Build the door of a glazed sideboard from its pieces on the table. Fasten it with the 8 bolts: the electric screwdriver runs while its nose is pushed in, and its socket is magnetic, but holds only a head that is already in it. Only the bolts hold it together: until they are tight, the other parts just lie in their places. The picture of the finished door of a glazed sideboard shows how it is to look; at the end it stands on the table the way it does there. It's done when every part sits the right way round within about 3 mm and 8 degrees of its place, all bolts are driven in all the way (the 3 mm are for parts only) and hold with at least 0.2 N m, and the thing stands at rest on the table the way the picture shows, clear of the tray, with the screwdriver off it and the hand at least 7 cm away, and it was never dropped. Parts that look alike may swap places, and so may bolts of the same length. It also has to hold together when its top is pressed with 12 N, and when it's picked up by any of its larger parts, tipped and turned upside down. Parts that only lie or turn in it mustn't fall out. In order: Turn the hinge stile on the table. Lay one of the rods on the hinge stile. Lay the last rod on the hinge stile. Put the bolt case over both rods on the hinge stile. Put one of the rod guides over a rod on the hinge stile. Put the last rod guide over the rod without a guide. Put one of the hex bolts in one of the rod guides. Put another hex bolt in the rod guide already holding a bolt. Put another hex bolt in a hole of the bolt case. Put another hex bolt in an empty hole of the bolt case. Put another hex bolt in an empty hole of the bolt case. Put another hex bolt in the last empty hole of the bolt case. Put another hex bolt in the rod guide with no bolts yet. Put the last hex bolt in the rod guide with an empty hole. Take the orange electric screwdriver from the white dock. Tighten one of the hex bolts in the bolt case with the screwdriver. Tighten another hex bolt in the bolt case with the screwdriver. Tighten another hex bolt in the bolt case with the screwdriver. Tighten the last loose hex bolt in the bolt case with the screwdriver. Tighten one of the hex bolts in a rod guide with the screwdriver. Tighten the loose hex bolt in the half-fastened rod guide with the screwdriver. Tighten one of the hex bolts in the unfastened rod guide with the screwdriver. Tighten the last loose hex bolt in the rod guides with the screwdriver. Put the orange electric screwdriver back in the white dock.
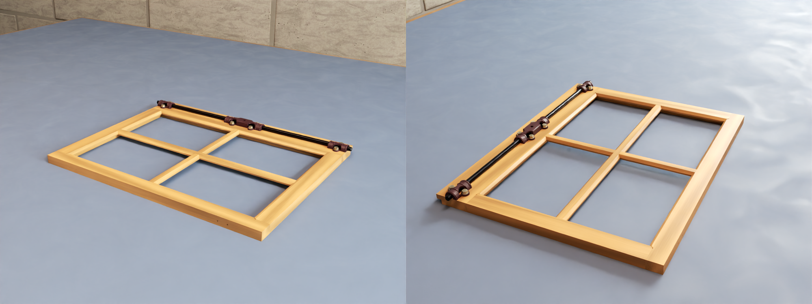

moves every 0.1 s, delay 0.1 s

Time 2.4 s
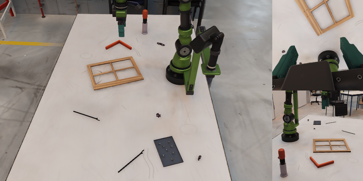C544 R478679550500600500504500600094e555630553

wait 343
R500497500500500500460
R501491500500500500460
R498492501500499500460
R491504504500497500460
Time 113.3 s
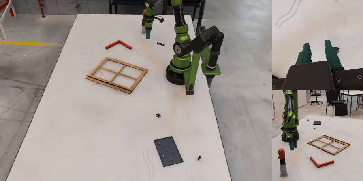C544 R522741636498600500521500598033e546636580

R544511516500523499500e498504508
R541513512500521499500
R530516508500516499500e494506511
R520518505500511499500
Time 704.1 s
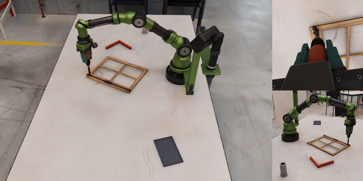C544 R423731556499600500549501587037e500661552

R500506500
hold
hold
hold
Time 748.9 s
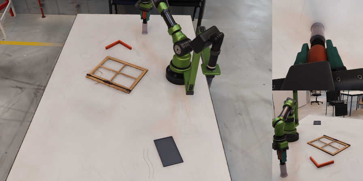C544 R513733683500600501585500447037e529663608

hold
hold
hold
hold
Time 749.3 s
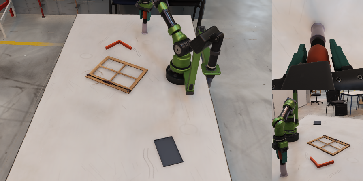C544 R513733683500600501584501446056e529663608

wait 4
R500496500
R500490500
R500481500
R500475500
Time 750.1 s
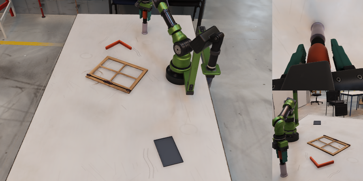C544 R513730683500600500584500446056e530662607

R500473501
R500473500
R501473500
R500474500
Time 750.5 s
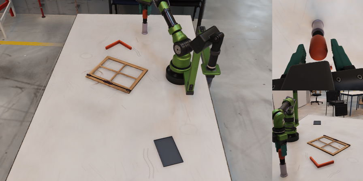C544 R513718683500600501584501446056e531660607

R500478500
R500485500
R500492500
R500497500
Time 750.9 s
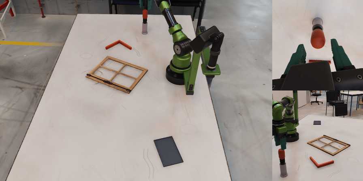C544 R513710683500600501584501446056e532660608

hold
hold
hold
hold
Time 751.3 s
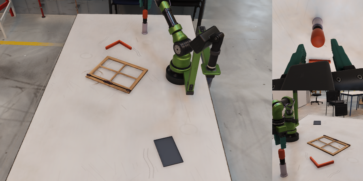C544 R513710683500600501584500446056e532661608

hold
hold
hold
hold
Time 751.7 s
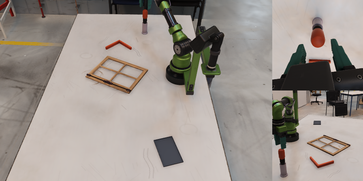C544 R513710683500600500584500446056e532661608

hold
hold
hold
hold
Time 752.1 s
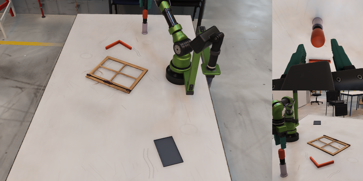C544 R513710683500600500584500446056e532661608

done
